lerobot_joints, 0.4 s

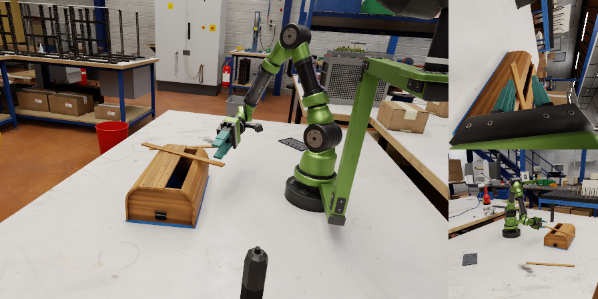R joints 40 24 9 132 39 90 -92, 312 39 145, 26 91 -33, 10 32 94, 36. Camera 163 890 493, 14 -92 -37, -98 -18 7
{"j1.pos": 40.1, "j2.pos": 23.7, "j3.pos": 8.9, "j4.pos": 132.5, "j5.pos": 39.3, "j6.pos": 90.1, "j7.pos": -91.5, "grip.pos": 38}

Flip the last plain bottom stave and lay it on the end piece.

{"j1.pos": 22.1, "j2.pos": 11.3, "j3.pos": 6.9, "j4.pos": 118.4, "j5.pos": 26.8, "j6.pos": 70.2, "j7.pos": -46.1, "grip.pos": 38}
